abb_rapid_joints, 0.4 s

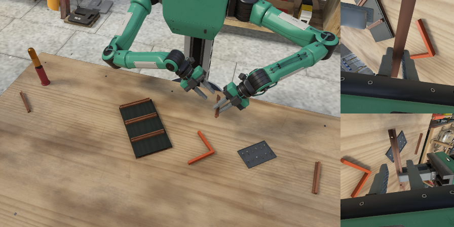R joints 64 12 -64 100 -109 61 -117, 546 183 208, 9 78 -62, -28 62 73, 33. L joints 85 65 -88 108 108 -51 35, 599 239 189, 26 -62 -74, 9 78 -62, 16. Torso joints 571. Base. Camera 1424 278 1122, -61 -19 -77, -30 95 0
T_ROB_R: MoveAbsJ [64.0,11.7,-64.0,99.6,-108.5,61.1,-116.7], vmax, fine, tool0;
T_ROB_R: g_MoveTo 33.2;
T_ROB_L: MoveAbsJ [85.0,65.1,-87.7,107.8,108.4,-50.6,35.1], vmax, fine, tool0;
T_ROB_L: g_MoveTo 16.5;
Set_torso [571.0];
Set_base [0.0,0.0,0.0];

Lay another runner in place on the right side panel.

T_ROB_R: MoveAbsJ [62.3,7.4,-66.5,94.4,-110.5,58.3,-117.7], vmax, fine, tool0;
T_ROB_R: g_MoveTo 40.2;
T_ROB_L: g_MoveTo 0.5;
